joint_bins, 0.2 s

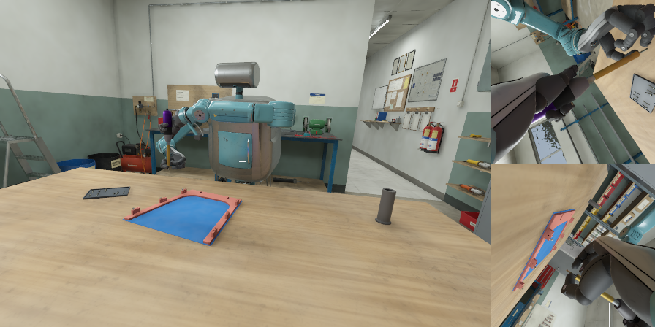R joints 23 50 -32 128 58 -20 -93, 516 -118 105, 95 25 -20, -26 97 -1, 5, tips 18 32 107, 18 62 108, 6 43 74. L joints 107 17 -90 92 121 -22 -109, 550 -155 252, 65 -67 -36, 73 68 4, 0, tips 66 -95 79, 21 -30 75, 5 -27 62. Torso joints 188. Base. Camera 1193 523 353, -89 -39 -24, -41 91 4

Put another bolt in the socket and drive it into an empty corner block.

128 128 127 127 128 129 127 14 128 128 128 128 128 128 128 128 128 128 128 128 128 128 128 128 1 128 128 128 128 128 128 128 128 128 128 128 128 128
